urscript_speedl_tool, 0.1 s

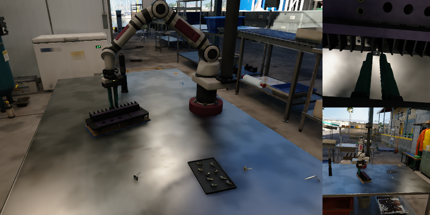R -233 411 986, -2 100 2, -84 0 -55, 13. Camera 480, -1 40 92, 100 2 0

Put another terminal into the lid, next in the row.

speedl(in_tool([0.000, 0.000, 0.010, 0.00, 0.00, 0.00]), a=5)
rq_move(222)
